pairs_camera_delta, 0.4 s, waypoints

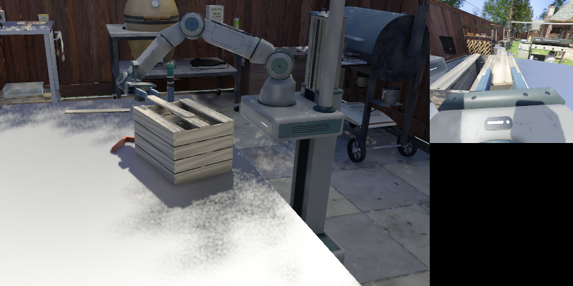R -234 -178 1585, 56 32 -77, -82 6 -57, 42. Base. Camera 662, 2 -93 -37

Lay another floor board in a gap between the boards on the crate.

position x=-1 y=+15 z=+3 rotation rx=+4.3 ry=+2.2 rz=-5.6 grip=-10 | base forward=+0 left=+0 turn_left=+0.0
